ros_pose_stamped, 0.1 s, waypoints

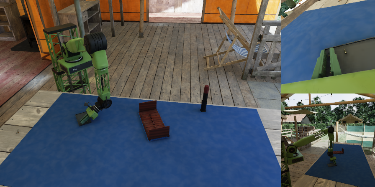R 659 -310 16, -17 -85 -49, -97 24 -9, 12. Base. Camera 1899 -779 1097, -63 54 -56, 67 74 -3
pose: {position: {x: 0.6594, y: -0.3099, z: 0.0159}, orientation: {x: 0.513, y: -0.694, z: 0.340, w: 0.373}}
gripper: {position: 0.0122}
base: {forward: 0.0000, left: 0.0000, turn_left: 0.000}

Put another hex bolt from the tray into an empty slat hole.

pose: {position: {x: 0.6604, y: -0.3091, z: 0.0107}, orientation: {x: 0.515, y: -0.694, z: 0.338, w: 0.374}}
gripper: {position: 0.0002}
base: {forward: 0.0001, left: 0.0001, turn_left: 0.000}
